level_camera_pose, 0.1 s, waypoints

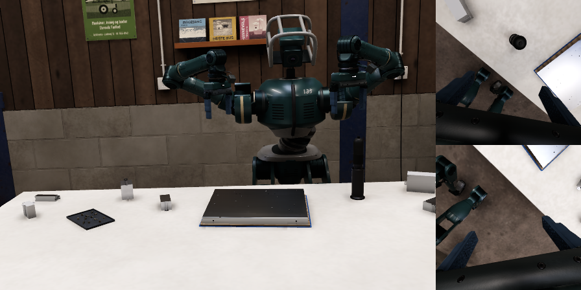R -8 247 1692, 0 100 0, -63 0 -78, 110. L 428 223 1496, 0 100 0, -90 0 -44, 110. Base. Camera 1279, -1 21 98, 100 5 0
R498562673500600500437500422110 L607556624500600500410500456110 B500500500

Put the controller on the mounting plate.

L612559624500600500419500441110
